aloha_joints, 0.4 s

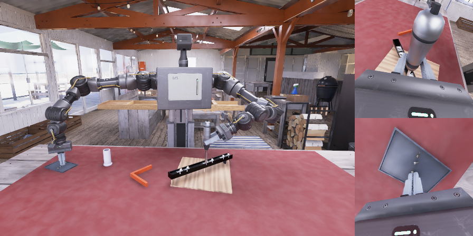R joints 45 89 -82 77 -53 7 -116, 276 -724 15, 0 0 -100, 29 -96 0, 2. L joints 51 40 -56 109 -55 12 -127, 460 60 182, -8 -88 -47, -100 9 0, 35. Torso joints 735. Base. Camera 1359 -188 527, -96 11 -24, 11 99 0
[0.895, 0.694, -0.985, 1.903, -0.967, 0.211, -2.220, 0.32, 0.789, 1.547, -1.437, 1.347, -0.931, 0.116, -2.024, 0.01, 0.735, 0.000, 0.000, 0.000]

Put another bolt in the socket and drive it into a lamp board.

[0.900, 0.696, -0.981, 1.910, -0.969, 0.212, -2.210, 0.00, 0.782, 1.566, -1.441, 1.382, -0.907, 0.123, -2.020, 0.00, 0.735, 0.000, 0.000, 0.000]
